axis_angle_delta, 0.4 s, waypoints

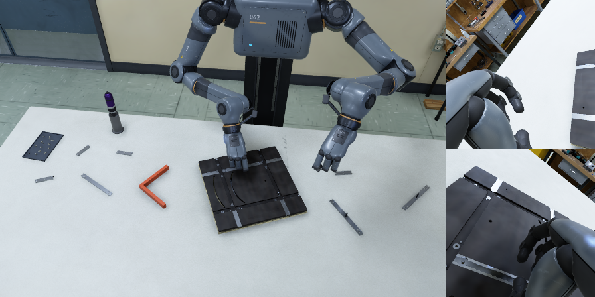R 468 -71 39, -4 10 -99, 98 21 -2, 9, tips 17 28 107, 26 65 109, 6 44 75, -13 40 67. L 615 183 240, -1 0 -100, -89 45 1, 12, tips 18 -27 108, 26 -66 109, 6 -44 75, -13 -40 67. Base. Camera 1376 -25 1087, -68 -9 -73, -12 99 0

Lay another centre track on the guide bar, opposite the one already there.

right position: 6.5 -9.8 6.9; rotation: -0.82 -0.34 -0.45 4.7; thumb: 0.0 0.0 -0.1; index: 0.0 0.0 0.0; middle: 0.0 0.0 0.0; ring: 0.0 0.0 0.0
left position: 1.1 8.8 -12.2; rotation: -0.01 0.01 -1.00 15.6; gripper: 1.3; thumb: 0.0 0.1 -0.1; index: 0.0 0.0 0.0; middle: 0.0 0.0 0.0; ring: 0.0 0.0 0.0
